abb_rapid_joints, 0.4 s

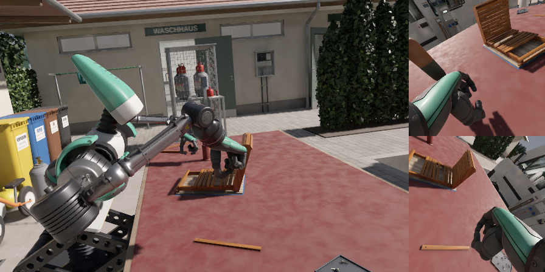R joints 153 89 -106 110 111 -79 -15, 491 -344 193, 0 0 -100, 77 64 0, 0, tips 17 39 105, 19 50 107, 7 44 66, -10 41 59, -21 40 53. L joints 81 110 -68 110 134 -57 -32, 434 402 48, -15 -31 -94, -89 45 -1, 13, tips 17 -27 106, 18 -66 108, 7 -43 74, -9 -40 66, -21 -39 60. Torso joints 94. Base. Camera 357 -1045 481, 11 97 -22, 99 -14 -9
T_ROB_R: MoveAbsJ [152.8,89.0,-105.7,109.9,110.9,-79.3,-15.5], vmax, fine, tool0;
T_ROB_R: g_MoveTo 0.0;
T_ROB_R: Set_thumb [17.4,38.5,105.4];
T_ROB_R: Set_index [19.4,50.4,106.9];
T_ROB_R: Set_middle [6.6,43.6,66.0];
T_ROB_R: Set_ring [-9.9,41.2,59.3];
T_ROB_R: Set_little [-21.3,40.3,53.3];
T_ROB_L: MoveAbsJ [80.9,109.6,-68.3,110.5,134.1,-56.6,-32.1], vmax, fine, tool0;
T_ROB_L: g_MoveTo 12.5;
T_ROB_L: Set_thumb [17.5,-27.2,106.4];
T_ROB_L: Set_index [17.8,-66.1,107.8];
T_ROB_L: Set_middle [6.6,-43.4,73.7];
T_ROB_L: Set_ring [-9.5,-39.6,65.6];
T_ROB_L: Set_little [-21.5,-38.8,59.8];
Set_torso [94.1];
Set_base [0.0,0.0,0.0];

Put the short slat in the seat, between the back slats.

T_ROB_R: g_MoveTo 0.1;
T_ROB_R: Set_thumb [17.5,40.4,104.5];
T_ROB_R: Set_index [19.4,49.2,106.3];
T_ROB_R: Set_middle [6.5,43.7,66.0];
T_ROB_R: Set_ring [-9.9,41.3,59.3];
T_ROB_R: Set_little [-21.1,40.3,53.1];
T_ROB_L: MoveAbsJ [81.1,108.7,-69.0,104.7,136.0,-61.0,-37.3], vmax, fine, tool0;
T_ROB_L: g_MoveTo 12.6;
T_ROB_L: Set_thumb [17.4,-27.6,106.4];
T_ROB_L: Set_index [17.8,-66.2,107.8];
T_ROB_L: Set_middle [6.5,-43.5,73.4];
T_ROB_L: Set_little [-21.4,-38.8,59.9];
Set_base [0.2,-0.1,0.0];
